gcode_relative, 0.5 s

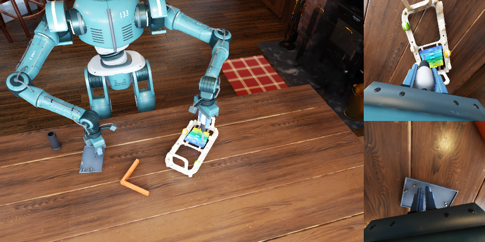R 444 -150 31, 0 0 -100, 95 31 0, 7. L 512 316 173, 0 0 -100, -95 -31 0, 34. Base. Camera 1309 -23 1074, -66 20 -72, 26 96 2

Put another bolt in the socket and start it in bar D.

T1 G91 G1 X0.0 Y0.0 Z0.0 A0.0 B0.0 C0.0 S8.7
T2 G91 G1 X0.2 Y0.2 Z-4.5 A0.0 B0.0 C0.0 S0.0
